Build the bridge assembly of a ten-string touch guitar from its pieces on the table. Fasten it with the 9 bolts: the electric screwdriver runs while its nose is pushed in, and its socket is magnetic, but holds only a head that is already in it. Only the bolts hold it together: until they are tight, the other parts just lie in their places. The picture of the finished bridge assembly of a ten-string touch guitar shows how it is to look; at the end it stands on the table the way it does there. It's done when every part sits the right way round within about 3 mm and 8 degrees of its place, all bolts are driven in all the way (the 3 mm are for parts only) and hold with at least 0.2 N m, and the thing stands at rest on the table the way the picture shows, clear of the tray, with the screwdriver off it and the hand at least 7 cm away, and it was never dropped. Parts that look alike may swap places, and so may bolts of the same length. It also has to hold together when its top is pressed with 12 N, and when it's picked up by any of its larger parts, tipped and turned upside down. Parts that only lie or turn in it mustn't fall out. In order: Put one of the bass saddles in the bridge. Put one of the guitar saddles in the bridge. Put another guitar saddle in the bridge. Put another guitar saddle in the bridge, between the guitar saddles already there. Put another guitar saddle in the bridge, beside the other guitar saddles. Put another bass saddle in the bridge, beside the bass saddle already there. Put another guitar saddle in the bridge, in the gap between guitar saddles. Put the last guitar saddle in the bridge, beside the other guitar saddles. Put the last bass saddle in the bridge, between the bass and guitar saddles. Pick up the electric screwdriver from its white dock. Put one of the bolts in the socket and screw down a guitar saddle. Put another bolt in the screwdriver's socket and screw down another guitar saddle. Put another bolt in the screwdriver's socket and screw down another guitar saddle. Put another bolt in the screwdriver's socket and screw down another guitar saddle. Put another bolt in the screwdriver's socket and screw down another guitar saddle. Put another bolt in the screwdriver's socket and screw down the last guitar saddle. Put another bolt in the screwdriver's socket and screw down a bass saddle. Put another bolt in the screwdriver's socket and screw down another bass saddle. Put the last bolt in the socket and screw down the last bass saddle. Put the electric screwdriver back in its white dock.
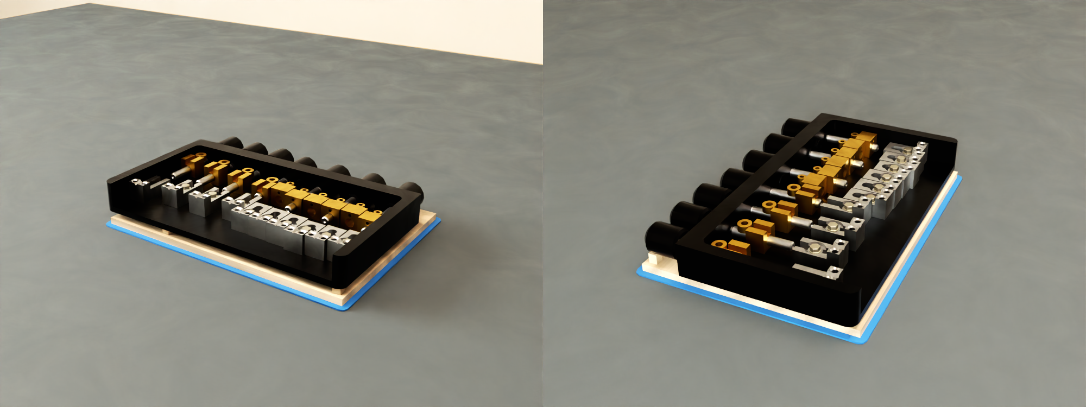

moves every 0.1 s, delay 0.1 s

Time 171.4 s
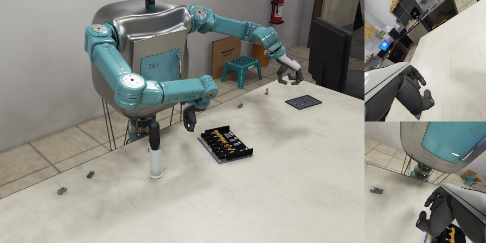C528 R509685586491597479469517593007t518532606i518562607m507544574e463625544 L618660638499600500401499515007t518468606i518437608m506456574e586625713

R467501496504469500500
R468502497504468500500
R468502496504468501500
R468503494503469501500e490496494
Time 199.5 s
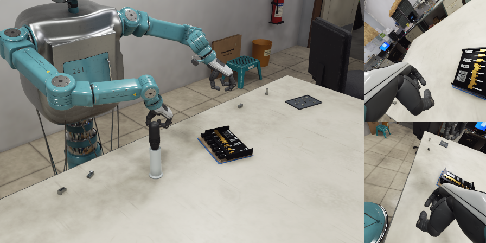C528 R478681584463591517589530535006t518532606i518563608m506543574e409625545 L544660623500600500401500516007t518468606i518437608m506456575e515625698

B488479499
B493488499
hold
hold
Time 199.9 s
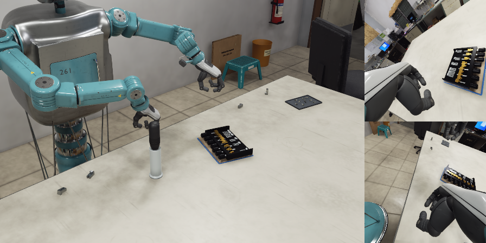C528 R468681582463591517589530534006t518532606i518563608m506543574e397625542 L534660620500600500401500516007t518468606i518437608m506456575e504625696

hold
hold
hold
hold
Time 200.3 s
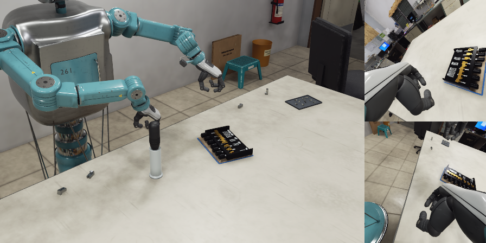C528 R469681583463591517589530534006t518532606i518563608m506543574e397625542 L535660621500600500401500516007t518468606i518437608m506456575e504625696

hold
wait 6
R498498496500497499500
R493494486499492496500
R488493475498486493500
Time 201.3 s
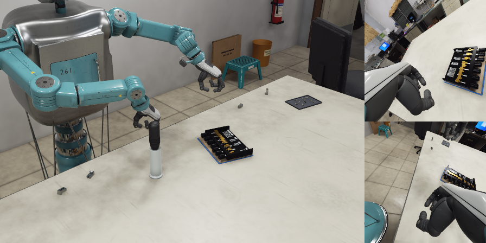C528 R469681582463591516589530535006t518532606i518563608m506543574e397625542 L535660621500600500401500516007t518468606i518437608m506456575e504625696

R484496465497480491500
R482501460498477490500
R482506459499477490500
R482511461500476490500
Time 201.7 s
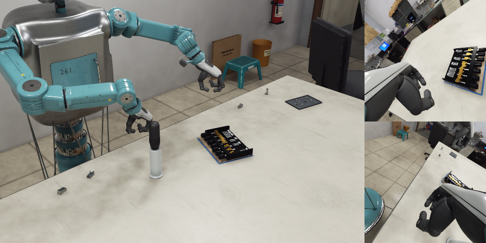C528 R463679568473596504579520557006t518532606i518563608m506543574e388625535 L535660621500600500401500516007t518468606i518437608m506456575e504625696

R482516462501476489500
R483521464501476489500
R484526466502476489500
R486527471503478490500
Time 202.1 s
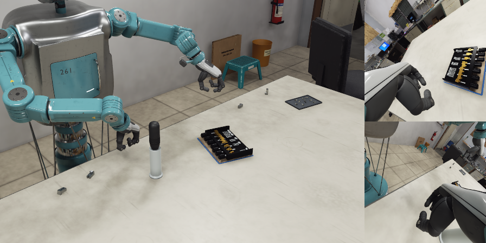C528 R455686552488599498557508581006t518532606i518563608m506543574e380630531 L535660621500600500401500516007t518468606i518437608m506456575e504625696

R490524478502483493500
R494517487501489495500
R498508495
R499502499500498500500
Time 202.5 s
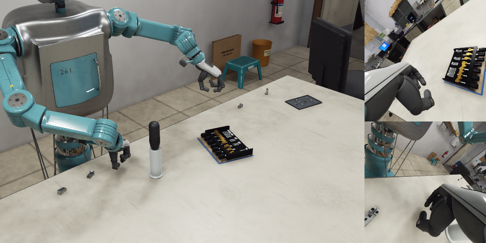C528 R451696542500600501536499593006t518532606i518563608m506543574e379635533 L535660621500600500401500516007t518468606i518437608m506456575e504625696

R500500500
hold
hold
hold
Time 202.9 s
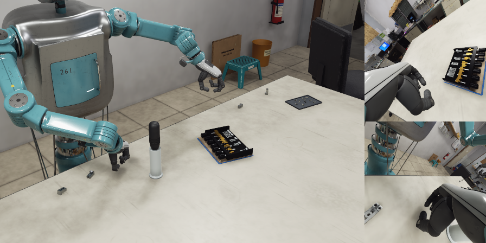C528 R451696542500600501534499594006t518532606i518563608m506543574e380635533 L535660621500600500401500516007t518468606i518437608m506456575e504625696

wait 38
R493500498498500503500e496495495
R483500495496501507500
R472501492495501511500
R464502490494501514500
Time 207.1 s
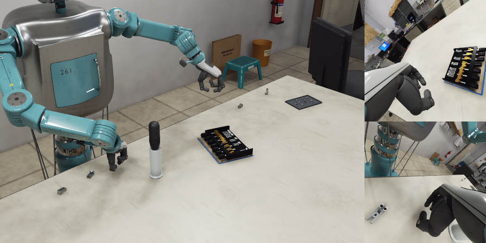C528 R449696541497600498534503594006t518532606i518563608m506543574e378633531 L535661621500600500401500516007t518468606i518437608m506456575e504625696

R460503490492502516500
R460504490492502516500
R471505493495501511500
R486505497
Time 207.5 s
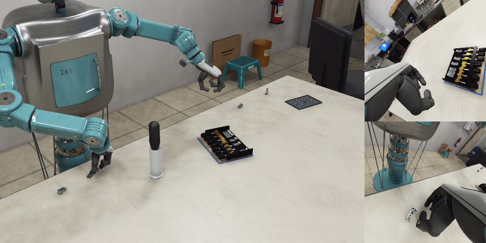C528 R430697536474596487534521592006t518532606i518563608m506543574e370631527 L535660621500600500401500516007t518468606i518437608m506456575e504625696

R496506500
R500506501500500501500
R500505501
R500504500
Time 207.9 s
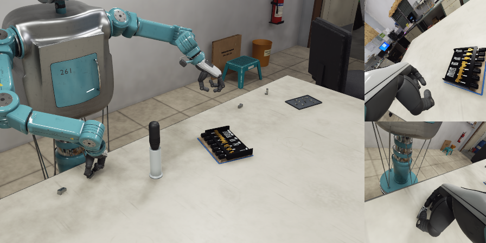C528 R427700536470594486533524591006t518532606i518563608m506543574e369632527 L535660621500600500401500516007t518468606i518437608m506456575e504625696

R500502500
R500502500
Rt500501500i500499500
hold
Rt500504499i500497499m500500498
Rt501505498i501496498m500500497
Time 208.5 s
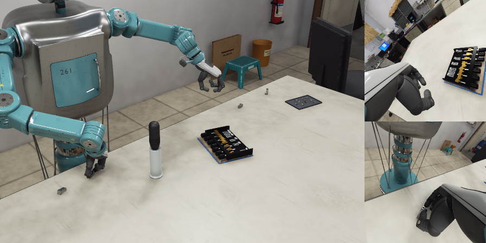C528 R427700536470594486533524591005t518532606i518562607m506543574e369632527 L535660621500600500401500516007t518468606i518437608m506456575e504625696

Rt501505498i501495498m500500497
Rm500500497
Rt500502499m500500497
Rt500502499i500497499m500500497
